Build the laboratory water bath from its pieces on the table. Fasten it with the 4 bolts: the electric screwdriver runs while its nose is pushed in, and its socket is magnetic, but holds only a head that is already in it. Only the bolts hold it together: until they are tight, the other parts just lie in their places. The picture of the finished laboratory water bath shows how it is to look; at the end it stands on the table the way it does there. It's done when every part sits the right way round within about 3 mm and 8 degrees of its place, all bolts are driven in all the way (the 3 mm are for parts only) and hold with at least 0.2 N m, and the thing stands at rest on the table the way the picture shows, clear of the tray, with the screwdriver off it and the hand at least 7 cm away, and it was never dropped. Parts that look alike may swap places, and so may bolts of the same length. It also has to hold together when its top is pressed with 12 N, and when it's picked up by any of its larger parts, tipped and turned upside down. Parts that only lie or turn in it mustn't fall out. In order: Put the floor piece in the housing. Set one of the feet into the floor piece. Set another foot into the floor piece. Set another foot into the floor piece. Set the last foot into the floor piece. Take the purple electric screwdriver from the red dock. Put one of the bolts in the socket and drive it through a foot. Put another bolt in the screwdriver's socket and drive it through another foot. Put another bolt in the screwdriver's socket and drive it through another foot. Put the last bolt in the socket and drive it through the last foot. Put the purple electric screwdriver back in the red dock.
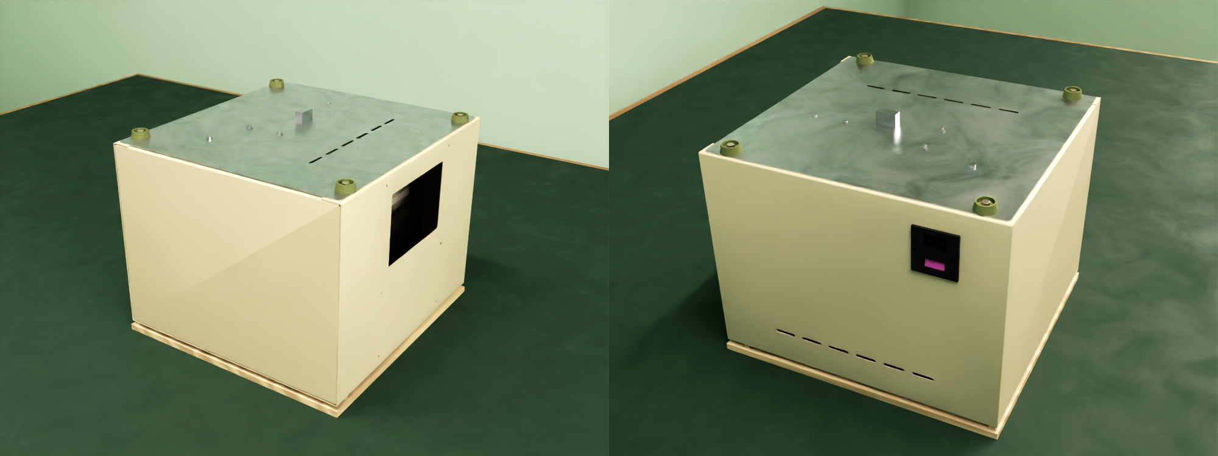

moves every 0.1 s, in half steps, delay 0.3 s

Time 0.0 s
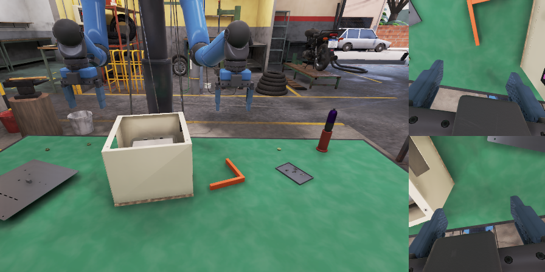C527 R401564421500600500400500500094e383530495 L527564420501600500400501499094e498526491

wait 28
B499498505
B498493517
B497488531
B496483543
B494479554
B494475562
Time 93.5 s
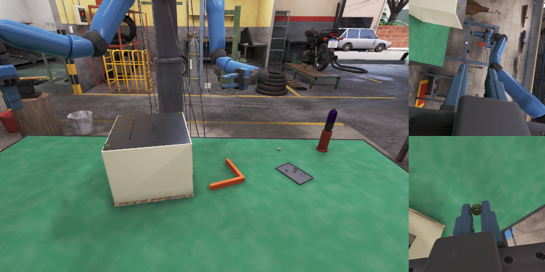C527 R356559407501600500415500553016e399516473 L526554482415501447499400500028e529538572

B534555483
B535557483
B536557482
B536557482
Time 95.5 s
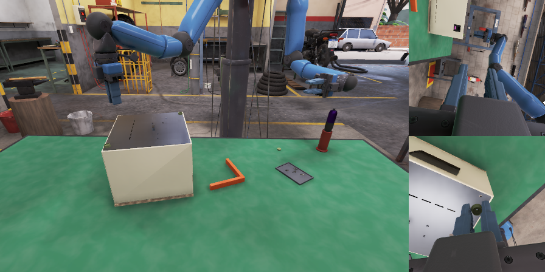C527 R425559421501600500426500567016e478516479 L607554464407501463499400500028e623538554

hold
hold
R497500501
hold
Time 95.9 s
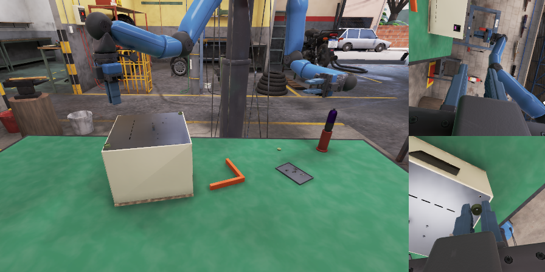C527 R426559420501600500426500567016e478516479 L607554464407501463499400500028e623538554

hold
hold
hold
hold
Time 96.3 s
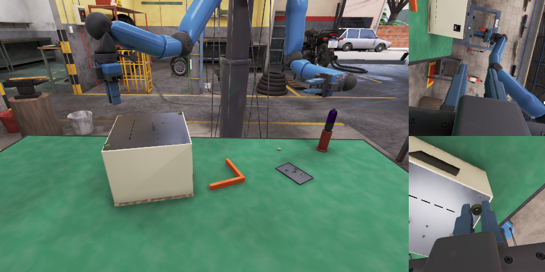C527 R425559420501600500426500567016e478516479 L607554464407501463499400500028e623538554

hold
hold
hold
hold
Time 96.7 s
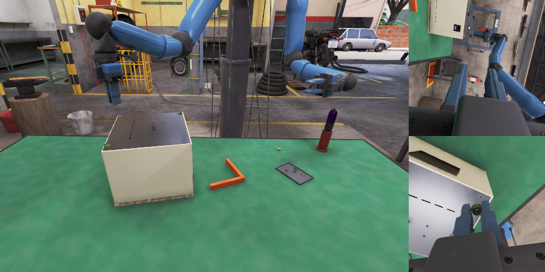C527 R426559420501600500426500567016e478516479 L607554464407501463499400500028e623538554

hold
hold
hold
hold
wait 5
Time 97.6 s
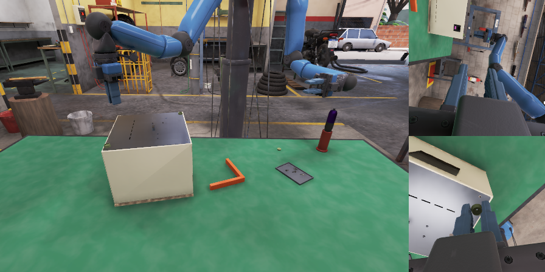C527 R426559420501600500426500567016e478516479 L607554464407501463499400500028e623538554

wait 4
R502504501
R503512504
R503526508
R502540510
R500544509
R498538508
R499528506
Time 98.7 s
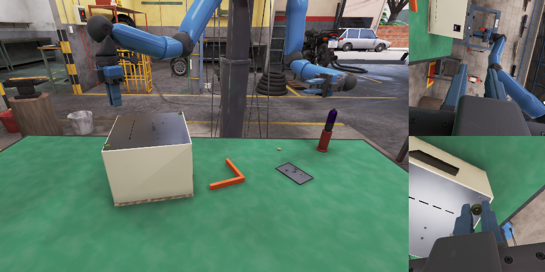C527 R426562421501600500426500567016e478517479 L607554464407501463499400500028e623538554

R503520504
R502512501
R500508500
hold
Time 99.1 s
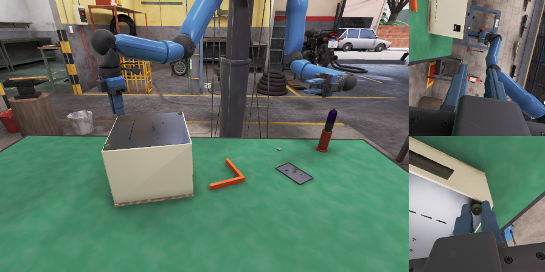C527 R426571423501600500426500567016e479519481 L607554464407501463499400500028e623538554

R500500500
hold
hold
hold
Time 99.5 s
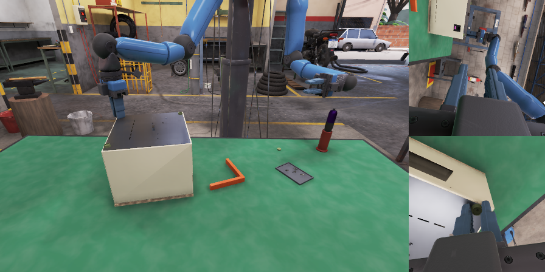C527 R426573423501600500426500567016e480519482 L607554464407501463499400500028e623538554

R500500500500500500514
R500500500500500500510
hold
hold
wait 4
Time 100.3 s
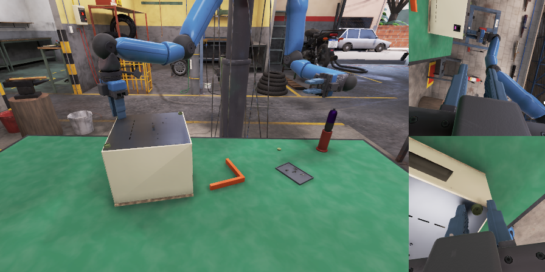C527 R426573423501600500426500567026e480519481 L607554464407501463499400500028e623538554

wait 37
L500500500500500500506
R500498500 L498504499504502497500
R500496500 L494510499509504491500
R500494500 L488522496518508482500
R500494500 L483536494526514471500
R500492500 L480544494532518463500
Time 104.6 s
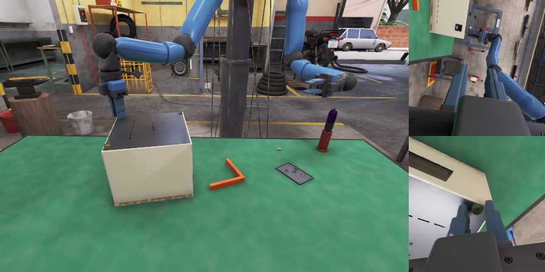C527 R426573423501600500426500567026e480519481 L606555464407505464496400497034e623538553

R500490500 L480548494536518456500
R500486500 L481550493532516451500
R500484500 L483552494529516447500
R499484502 L483554494525514446500
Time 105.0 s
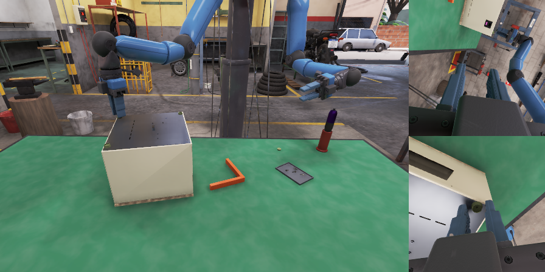C527 R426571423501600500426500567026e480519481 L603563463408532478472406479034e624537549

R499484502 L482554491520512443500
R500482500 L480556490514510442500
R500484500 L478558486509510442500
R500486500 L477564484503510441500
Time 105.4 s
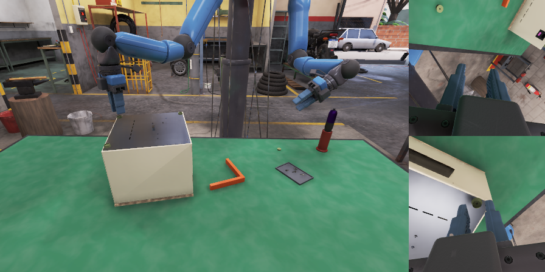C527 R426568423500600500426500567026e479519481 L599575461427569498436431466034e624536541

R500488500 L477572479497510440500
R500490500 L475572478492508444500
R502492501 L474568480489508452500
R502494501 L480554483490506463500
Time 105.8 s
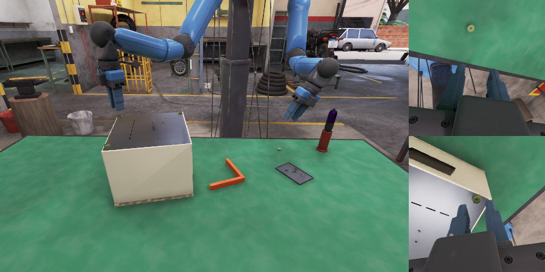C527 R426565423500600500426500567026e479518481 L594589458465593506410468469034e618534534

L486536488494504477500
R500498500 L493518492495502488500
R500498500
hold
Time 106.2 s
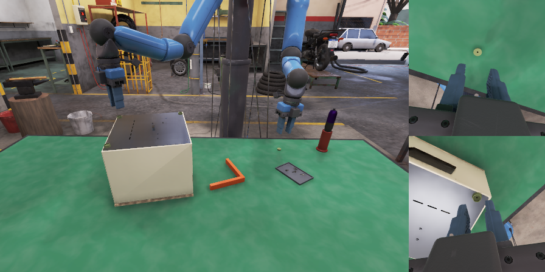C527 R426563423501600500426500567026e479518481 L588603453497600501403498476034e610532530

hold
L499500502
hold
hold
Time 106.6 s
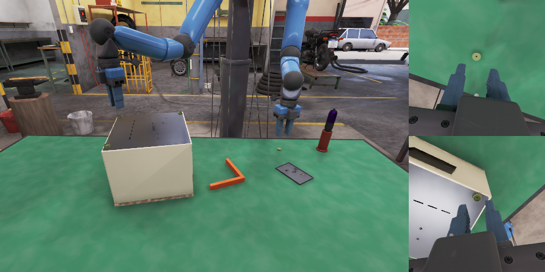C527 R426563423501600500426500567026e479518481 L588604453501600499403500476034e609531529

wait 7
L500502500500500500496
L501510503
L501522503
L500540504
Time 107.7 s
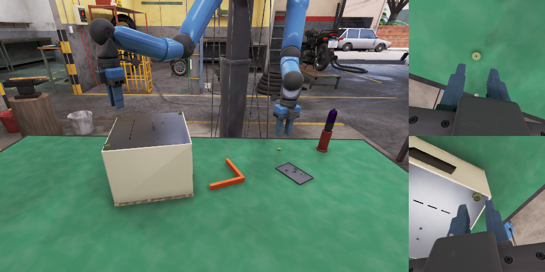C527 R426563423501600500426500567026e479518481 L588604453501600499403500476034e609532529

L500552504
L500554504
L500550504
L498540504
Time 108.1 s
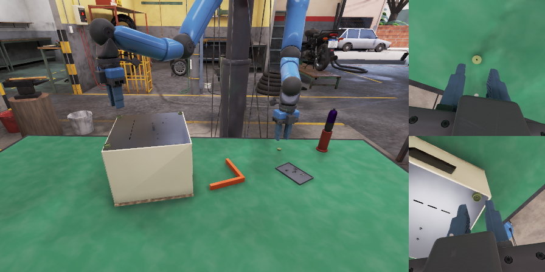C527 R426563423501600500426500567026e479518481 L588613454501600499403500476034e608531528

L499526502
L500512500
L500506500
L500502500500500500503
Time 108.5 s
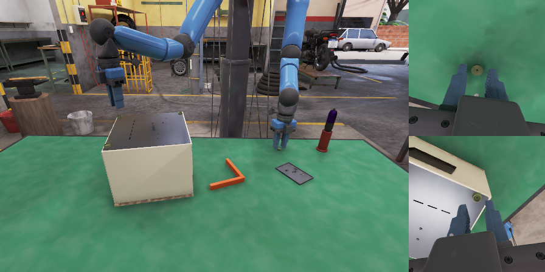C527 R426563423501600500426500567026e479518481 L588622454501600499403500476030e607529524

hold
hold
hold
L499498502500500500495
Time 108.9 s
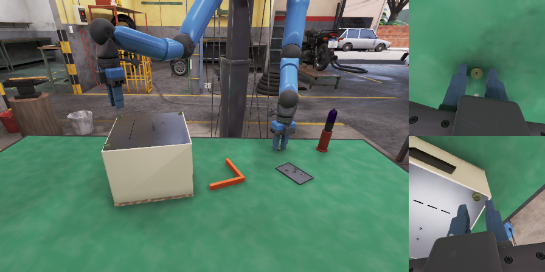C527 R426563423501600500426500567026e479518481 L588623454501600499403500476030e607529524

hold
L500500500
hold
hold
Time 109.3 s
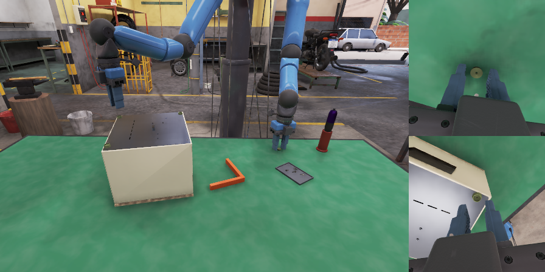C527 R426563423501600500426500567026e479518481 L587622454501600499403500476033e607529524

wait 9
L500500500500500500496
hold
hold
hold
L502498501500500500496
hold
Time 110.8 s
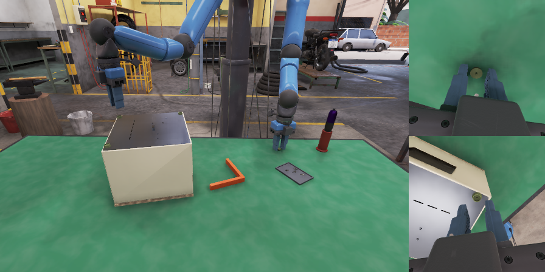C527 R426563423501600500426500567026e479518481 L587623454501600499403500476027e607529524

L499500502500500500496
hold
L500500500500500500496
hold
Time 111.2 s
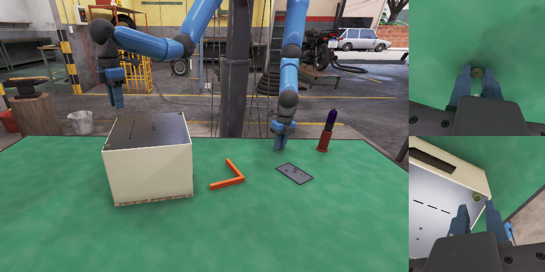C527 R426563423501600500426500567026e479518481 L588622454501600499403500476019e607529524

hold
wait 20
R508498502500498500496 L500498500
R518498505498496499500 L500494500
R538498508495494497500 L500488500
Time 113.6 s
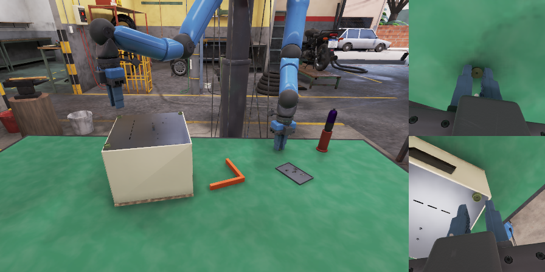C527 R426563423501600500426500567026e479518481 L587622454501600499403500476017e607529524

R564496515492490494506 L499482502501500503500
R582494519490486493500 L495478504504500506500
R592496522488484492500 L490474511505502512500
R596498522487484491500 L486472515507504517500
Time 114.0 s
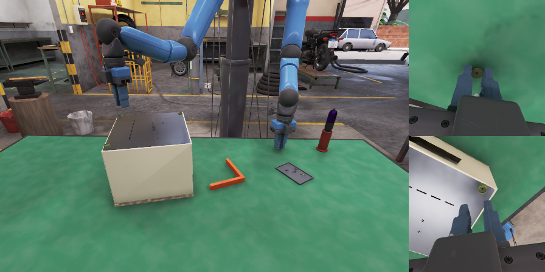C527 R435563424503600497423504563022e484523485 L587620454500600499403500476017e608530525

R598498519484484492500 L479472519509504522500
R597500516485484490500 L473472522511504528500
R598504519486484488500 L468474527510504532500
R597506520486484484500 L468478528509504536500
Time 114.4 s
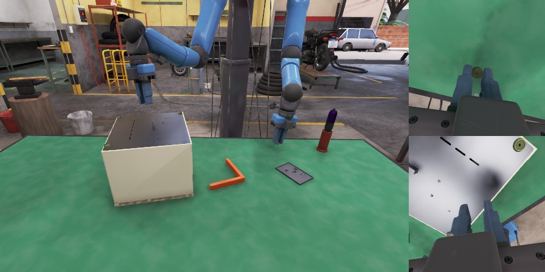C527 R456562429509599487416515552022e496532496 L584614457488599505403489478017e610531528

R599508521488484480500 L468478528507504539500
R599510521491482478500 L470478528505502538500
R599512521494482477500 L471480526502500539500
R601514522497480476500 L472480519501500538500
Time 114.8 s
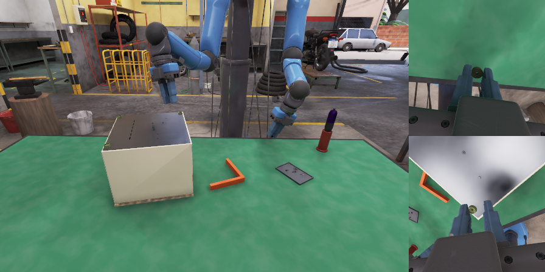C527 R475563433520596479413527541022e505536504 L578610462466593511407468480017e612532531

R603516523498478472500 L475480519499498538500
R600518524500478469500 L478480516496496538500
R598522528503478468500 L482482513493494539500
R596522531504474466500 L485482508492492538500
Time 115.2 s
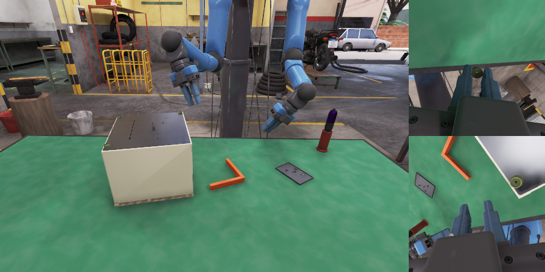C527 R500566438542589480415546525022e514538516 L571605468437577513423440479017e616535536

R595524530506472467500 L488480505491490536500
R595528528507470463500 L493480501489488535500
R595532528508470462500 L496480498485488533500
R592536527509468460500 L500480496485486533500
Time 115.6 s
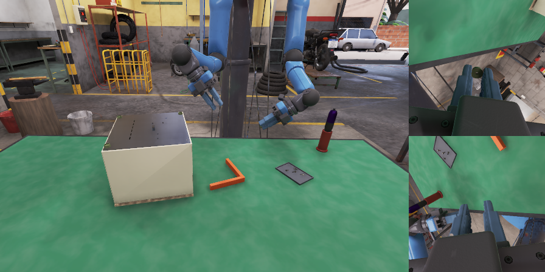C527 R519570444562578490423563512022e516538520 L568601470419559506441422480017e617536540

R587538528509466455500 L505480491486484531500
R585536527509468451500 L509480487483482529500
R579534525510470449500 L514478482481480528500
R574532522508476450500 L518480482485480526500
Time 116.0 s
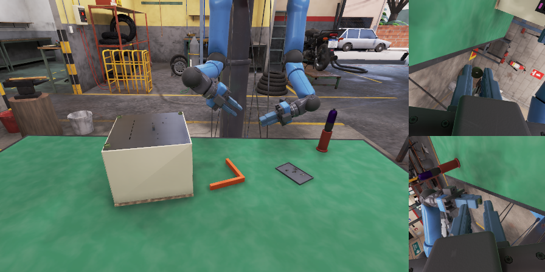C527 R542579451584552516447585500022e516538517 L567596469406533491468406485017e619536544

R564526519505486455500 L517484484487482520500
R556524517504490462500 L514486485489484517500
R553518520505494469500 L516488486490486515500
R548510520503498477500 L515490488489488512500
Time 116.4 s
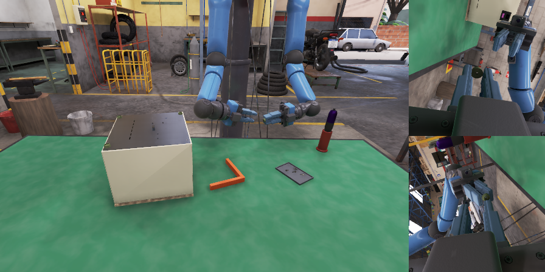C527 R558585456592518534482598498022e515537506 L571592465404513474489401493017e620537545

R535506515502500487500 L511492492494492508500
R521502508 L505494494497494505500
R509500505
L500498500
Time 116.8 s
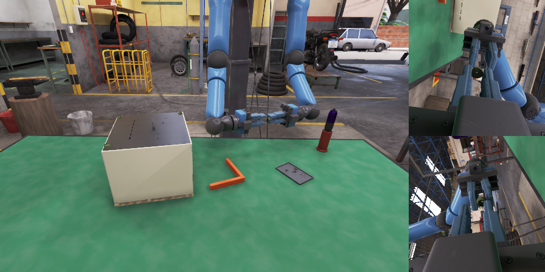C527 R569588460593500537500600500022e517535497 L574590463406502465498400500017e621536544

hold
hold
hold
hold
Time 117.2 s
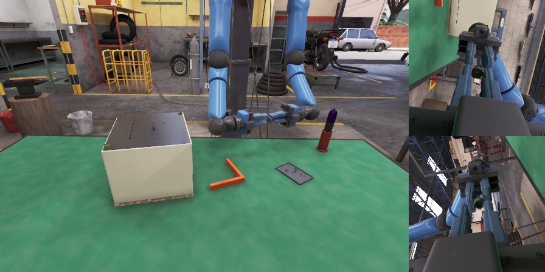C527 R570588460593500537500600500022e517535498 L574589462407500464500400500017e621536543

hold
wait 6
R503500499
R504500500
R510502503
